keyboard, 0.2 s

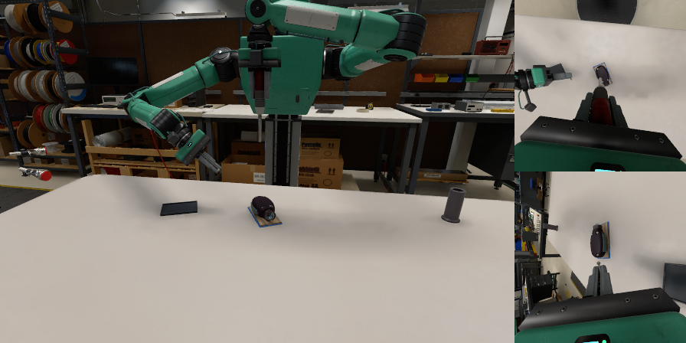R -127 271 813, 75 65 -13, -65 68 -34, 2. L 7 47 809, 0 100 0, 96 0 -27, 30. Base. Camera 1170, 0 33 95, 100 0 0

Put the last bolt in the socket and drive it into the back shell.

R> d20 r10 w2 k12 q8 l5 x2 L> x30
